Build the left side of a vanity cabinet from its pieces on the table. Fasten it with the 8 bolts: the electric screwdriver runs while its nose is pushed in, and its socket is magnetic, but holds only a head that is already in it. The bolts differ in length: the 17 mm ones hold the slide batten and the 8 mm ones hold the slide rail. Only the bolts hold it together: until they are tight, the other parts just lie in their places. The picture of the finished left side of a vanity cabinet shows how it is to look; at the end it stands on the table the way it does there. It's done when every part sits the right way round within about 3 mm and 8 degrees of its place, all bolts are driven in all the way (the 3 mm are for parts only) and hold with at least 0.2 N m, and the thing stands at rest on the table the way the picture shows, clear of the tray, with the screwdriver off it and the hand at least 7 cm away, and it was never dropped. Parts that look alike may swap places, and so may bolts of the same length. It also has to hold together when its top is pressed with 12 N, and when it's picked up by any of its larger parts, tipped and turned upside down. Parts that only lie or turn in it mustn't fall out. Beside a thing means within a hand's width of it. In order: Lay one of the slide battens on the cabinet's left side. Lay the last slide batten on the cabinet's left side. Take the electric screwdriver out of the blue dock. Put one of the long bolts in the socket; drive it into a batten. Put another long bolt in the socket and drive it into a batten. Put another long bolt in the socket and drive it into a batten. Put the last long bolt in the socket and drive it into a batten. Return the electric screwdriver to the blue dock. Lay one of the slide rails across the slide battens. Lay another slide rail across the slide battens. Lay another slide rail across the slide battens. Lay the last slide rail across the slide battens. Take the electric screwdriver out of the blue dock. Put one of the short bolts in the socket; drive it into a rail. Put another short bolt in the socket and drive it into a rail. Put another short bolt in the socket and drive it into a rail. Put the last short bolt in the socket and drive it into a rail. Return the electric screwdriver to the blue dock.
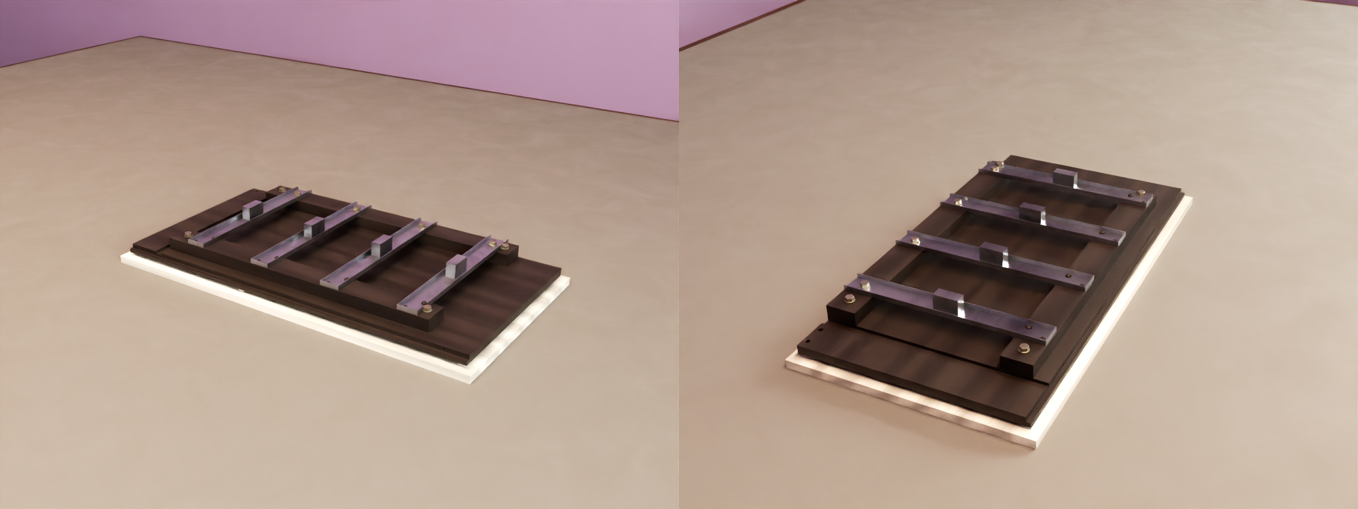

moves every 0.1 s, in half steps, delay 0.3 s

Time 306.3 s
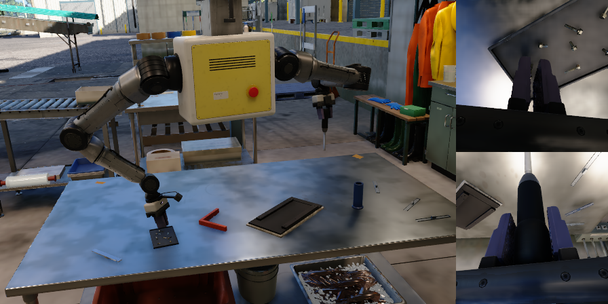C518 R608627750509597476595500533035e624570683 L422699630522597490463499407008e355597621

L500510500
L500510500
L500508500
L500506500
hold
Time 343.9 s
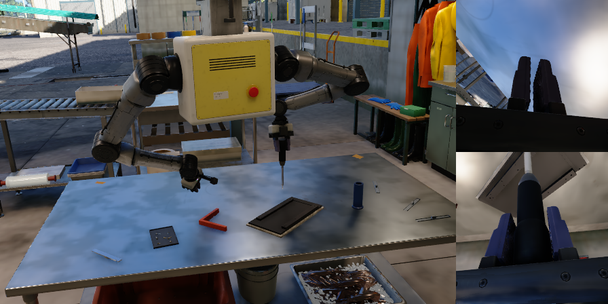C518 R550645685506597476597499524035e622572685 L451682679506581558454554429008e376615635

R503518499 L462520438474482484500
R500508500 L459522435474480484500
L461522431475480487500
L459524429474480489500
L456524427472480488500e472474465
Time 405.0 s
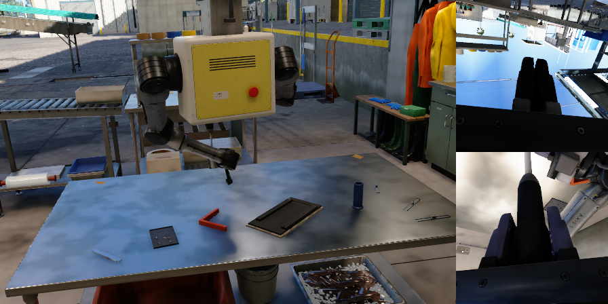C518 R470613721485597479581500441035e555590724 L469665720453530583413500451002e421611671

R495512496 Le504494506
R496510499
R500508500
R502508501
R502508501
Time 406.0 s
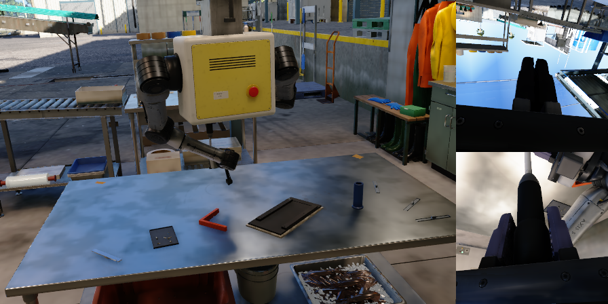C518 R469618720484597479581500441035e555592723 L469665721453531583413500451002e421610671

R501508498 L500496500516500510490
R501498498
R500496500 L499496504509500505500e503510491
L498496506516500508506e507520481
R501502498 L497500501518500509500e510524476
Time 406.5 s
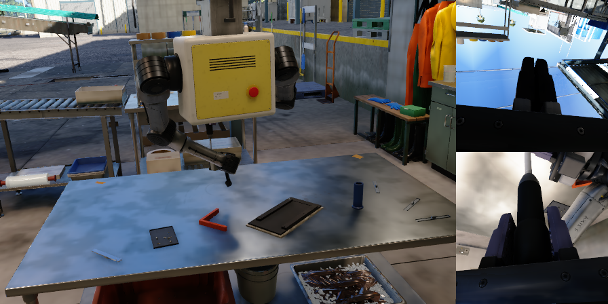C518 R469620720485596479581500441035e555593722 L469665721452521585413500451001e423612670

L499498502518500510500e510522476
R500506500 L499498502512500508500
R500510500
R500510500
hold
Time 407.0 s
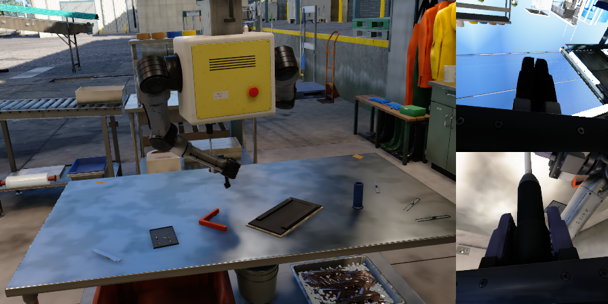C518 R469619720484597479581500441035e555592722 L468665722451507587413500451001e425617665

hold
L499496502502500501506
R500500500 L499496502502500501506
R500494500
hold
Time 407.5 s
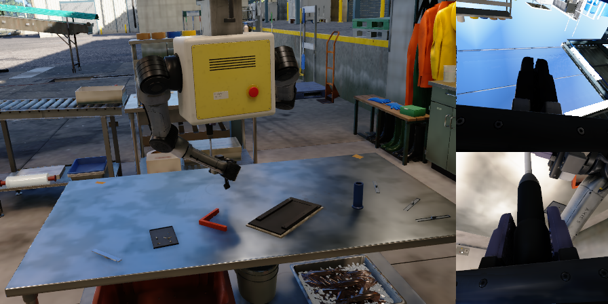C518 R469620720484597479581500441035e555593722 L468665722451505587413500451003e426617665

R501500498
R501500498
hold
hold
hold
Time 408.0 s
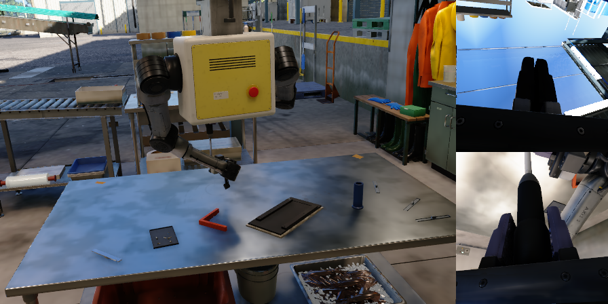C518 R469619720484597480581501441035e555592722 L468665722451504587413500451002e426617665

hold
hold
hold
hold
hold
hold
hold
hold
hold
R500500500
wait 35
L500498500500500500515
L500500500500500500507
hold
hold
hold
L500500500500500500497
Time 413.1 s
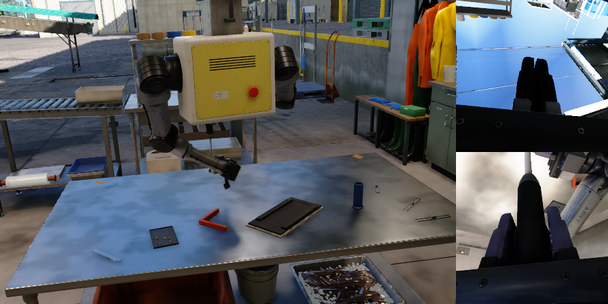C518 R469619720484597480581501441035e555592722 L468665722451504587413500451002e426617665

hold
L500500500500500500497
L500500500500500500497
L501502496
L505504491e500512487
R499496502 L511508481e502520475
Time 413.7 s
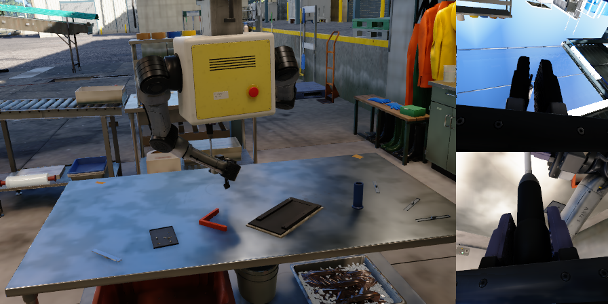C518 R469619720485597479581500441035e555593722 L468665722451504587413500451010e426617665

R499492502 L517512470501500498500e507526468
R501486503 L518512468501500492505e504528463
R509484499500498500500 L512510477502500484500
R527484501500492500500 L505508487502498475500
R552492503503486499500e549484500 L501504496502496469500
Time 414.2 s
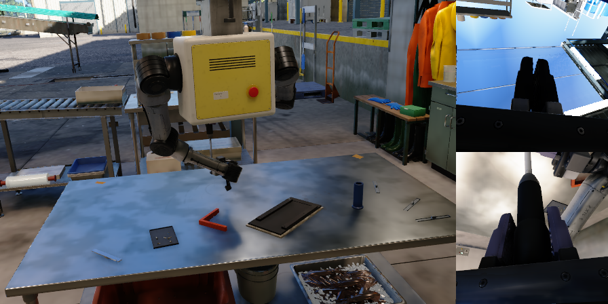C518 R468619720485597479581500441035e555592722 L470666718451504587413501451004e426621661

R578498502503480499500 L501504496504496465500
R594502499501474498500 L500504494504496463500
R600506499501472498500 L499504491504494465500
R602506500501472498500 L499502491502494465500
R601506502501474498500 L499502491502492465500
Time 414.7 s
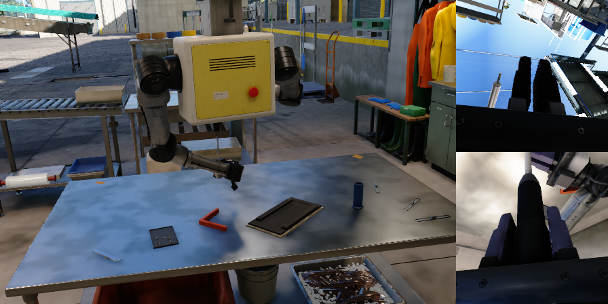C518 R479616720487597479586501449035e565589722 L472668714451515586417523449008e425624655

R599508501501474498500 L498504489504492465500
R601508502501472498500 L496506486504490465500
R602506500500472500500 L497504484502490465500
R602506500500472500500 L497504484502488465500
R603506502501472498500 L496506482503488467500
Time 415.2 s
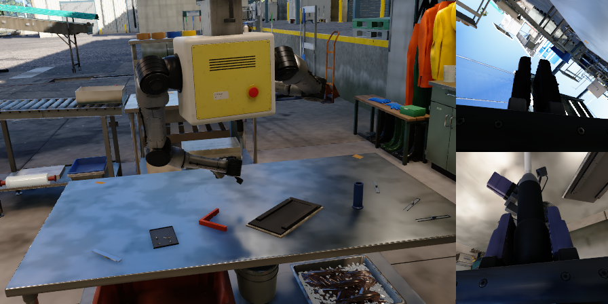C518 R507619720494597478596500473035e589584714 L472669712453529583433550445008e421627651

R603506502499472497500 L496504482503488467500
R601504502498474499500 L497504480501486466500
R601504503498474499500 L497504480501484466500
R601506502498472499500 L498506476503484467500
R597508500498472499500 L494506475502484469500e488508475
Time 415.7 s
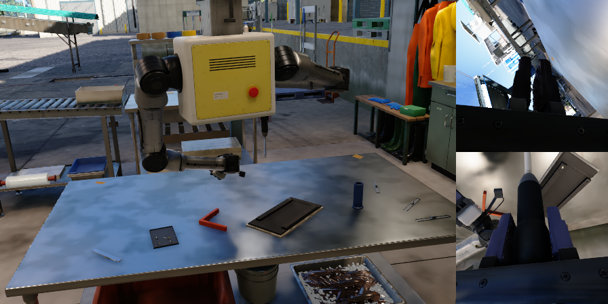C518 R535621720500597477600499500035e611573701 L471671707456542579459569440008e417630644

R591506500498474499500 L493504472500482468500
R576504501499478497500 L493504472500482468500
R555502500499486497500 L494506470500482468500
R530500500500492500500 L494506470500480470500
L492504470500478470500
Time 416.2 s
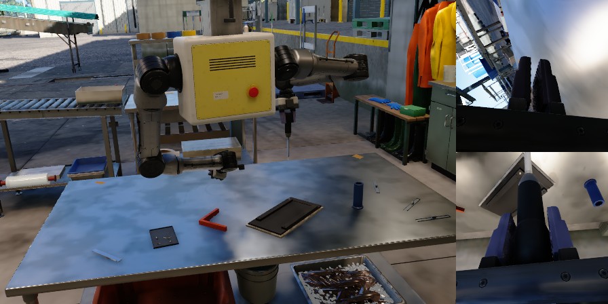C518 R562623721506597476597500525035e624559687 L470672700459555573493578438008e414633636

L493504466500478470500
L494506464499478472500
L494506464499478472500
L492504463499478472500
L492506461499476472500
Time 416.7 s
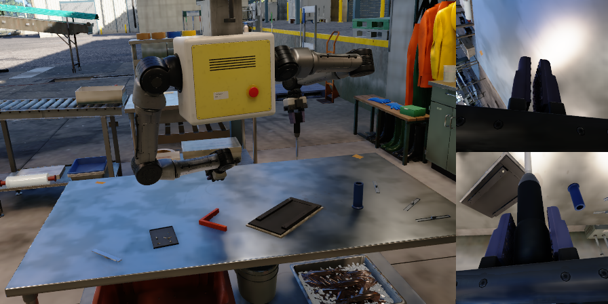C518 R570623721509597476595499532035e627555683 L468673691463566565528575440008e412636625

L491506459499474474500e493504459
L492506457498474476500
L490506456498474476500
L491508452498474476500
L489506452498474476500
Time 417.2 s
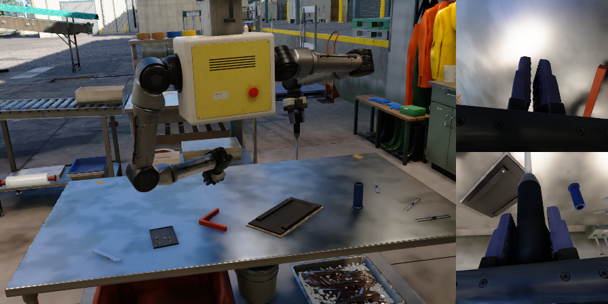C518 R570623721509597476595499532035e627555683 L466674681468576557559563449008e411638613

L489506452496472475500
L490506450495472477500
L491506448495472479500
L489506445495470479500
L489506445497470480500e491488448
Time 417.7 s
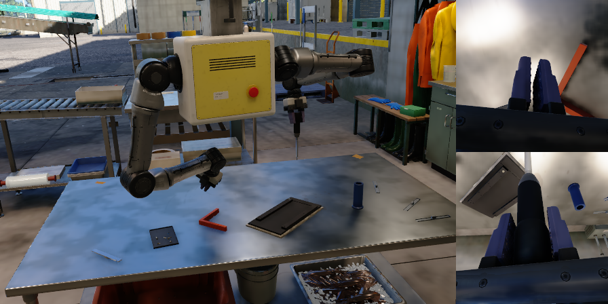C518 R570623721509597476595499532035e627555683 L463676668474584547583545466008e409638599

L488506445496470482500
L486506442494470481500
L487508440494470481500
L488508438493468483500
L488506438491468484500
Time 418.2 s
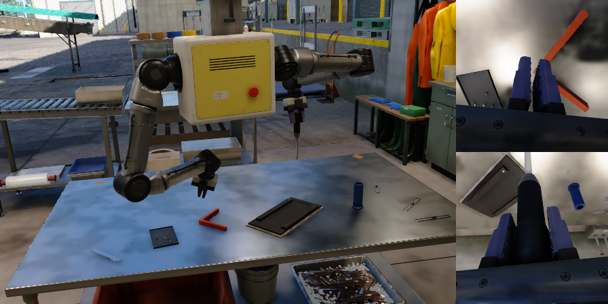C518 R570623721509597476595499532035e627555683 L460677653479591536596526490008e408635584

L488506437491468484500
L486506436493468485500
L485506433492468487500e485470446
L488506432492468487500
L486508431489468488500
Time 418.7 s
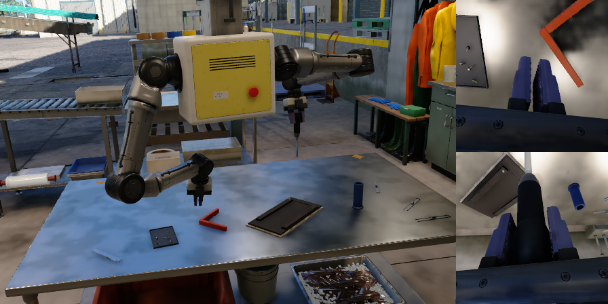C518 R570623721509597476595499532035e627555683 L457679636486596524598510518008e406629567

L485508429489468488500
L485506429491468488500
L486506431491468490500
L488506443490474492500
L491504459493482495500e486476478
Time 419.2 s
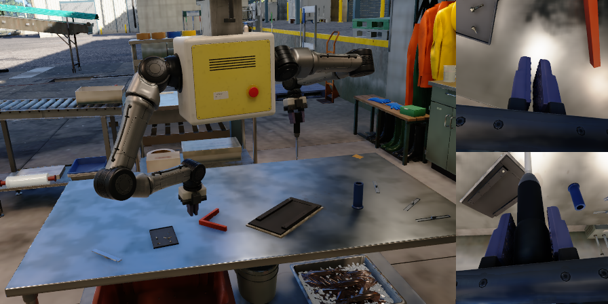C518 R570623721509597476595499532035e627555683 L453681617492599512588501547008e403620552

L495500479496490499500
L498500493
hold
hold
hold
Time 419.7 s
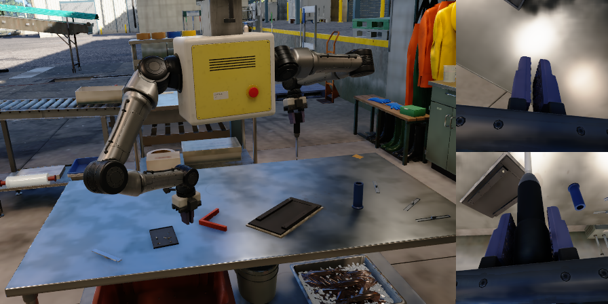C518 R570623721509597476595499532035e627555683 L450682604496600504577500564008e400612543

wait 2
B500501498
B500504490
B502510477
B504517463
B504523450
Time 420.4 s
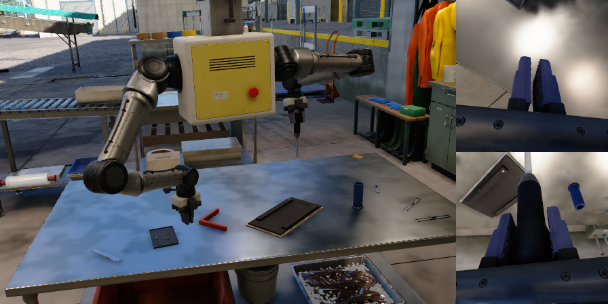C518 R570623720509597476595499532035e627555683 L450682604496600504577500564008e400612543

B503527440
B503531433
B502533429
B499534428
B497532430
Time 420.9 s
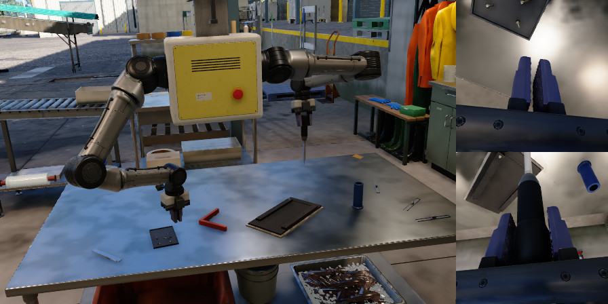C518 R576623703504597475599499515035e626555660 L437682609497600504587500550008e381612556

B497529435
B496525444
B495520454
B496514467
B498508481
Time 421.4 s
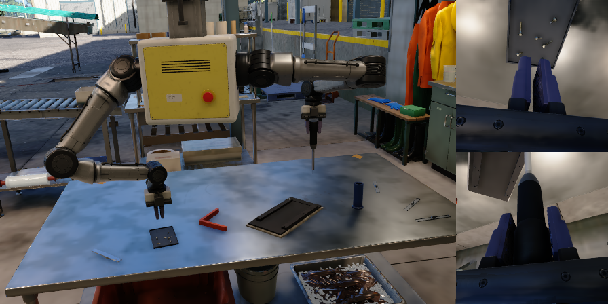C518 R579623672497597475599500488035e616555617 L421682618498600505597500525008e352612583

hold
hold
hold
hold
hold
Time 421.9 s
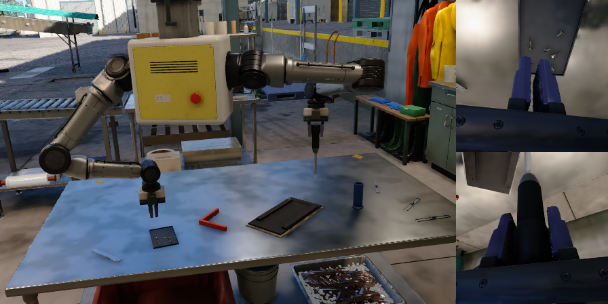C518 R579623661495597475598499480035e609555600 L416682621499600505599500517008e343612594

hold
hold
hold
hold
hold
hold
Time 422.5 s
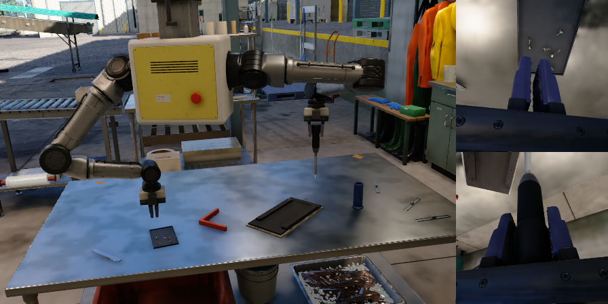C518 R579623662495597475598499480035e609555600 L417682621499600505599500517008e343612594

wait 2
R500504500
R500514500
R500530500
R500544500
R499552502
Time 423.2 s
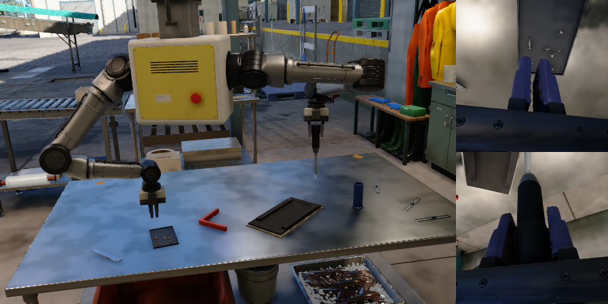C518 R579624661495597475598499480035e609555600 L417682621499600505599500517008e343612594

R499556502
R499558502
R500558500
R500554500
R502550501
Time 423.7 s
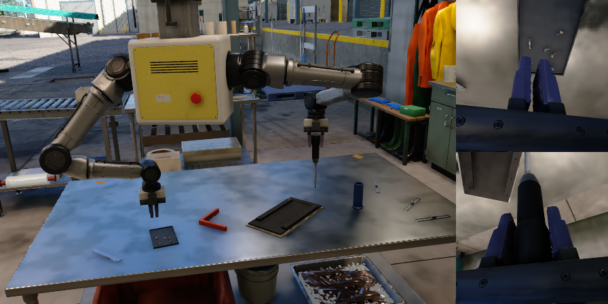C518 R579636662495597475598500480035e609561603 L417682621499600505599500517008e343612594

R502538501
R500524500
R500512500
hold
R501498503
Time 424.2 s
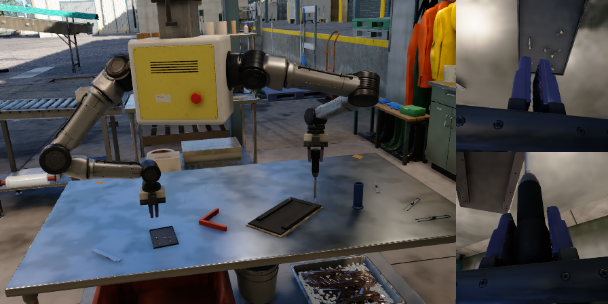C518 R579651662495597475598500480035e607568606 L416682621499600505599500517008e343612594

hold
hold
hold
hold
hold
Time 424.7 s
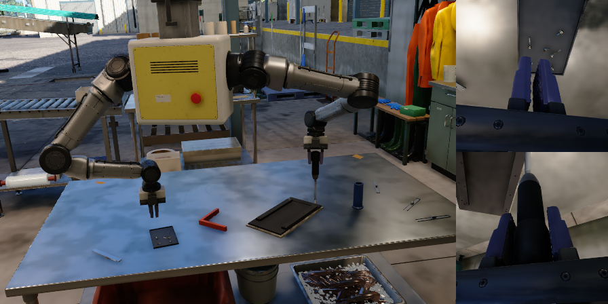C518 R579652662495597475598499480035e607569607 L417682621499600505599500517008e343612594

hold
hold
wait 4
R500498500
hold
hold
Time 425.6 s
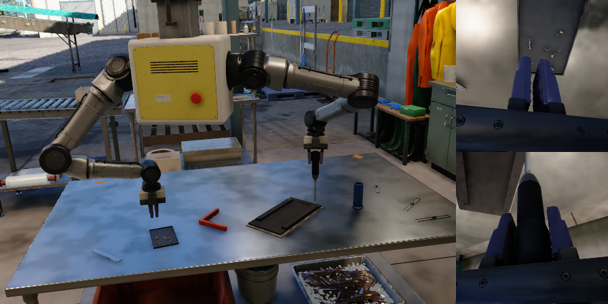C518 R579652662495597475598499480035e607569607 L417682621499600505599500517008e343612594

hold
hold
hold
hold
hold
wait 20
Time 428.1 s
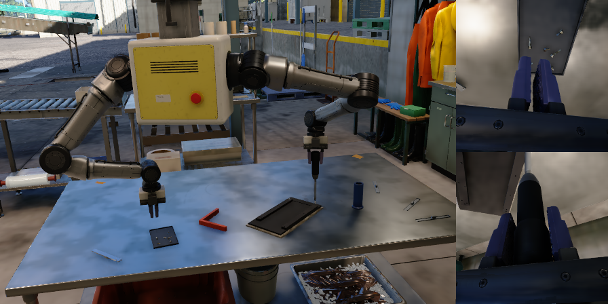C518 R579652662495597475598499480035e607569607 L417682621499600505599500517008e343612594

hold
hold
hold
hold
hold
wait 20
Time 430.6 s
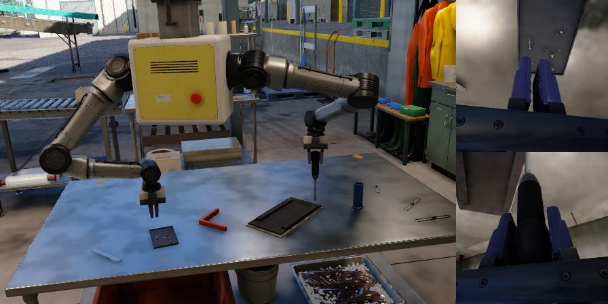C518 R579652662495597475598499480035e607569607 L417682621499600505599500517008e343612594

hold
hold
hold
hold
hold
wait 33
